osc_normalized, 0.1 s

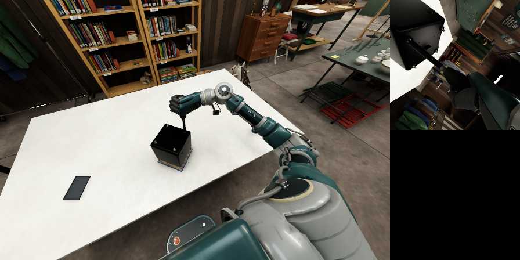R 554 -123 348, 83 55 -12, -56 81 -14, 0, tips 36 65 102, 20 35 72, 5 34 72, -9 30 68, -20 28 67. Base. Head -25 52. Camera 120 -37 714, 55 -26 -79, -43 -90 0

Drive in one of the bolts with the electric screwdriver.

[0.000, 0.000, 0.000, 0.000, 0.000, 0.000, 1.00, 0.000, 0.000, 0.000, 0.000, 0.000, 0.000, 0.000, 0.000, 0.000, 0.000, 0.000, 0.000, 0.000, 0.000, 0.000, 0.000, 0.000, 0.000, 0.000, 0.000]
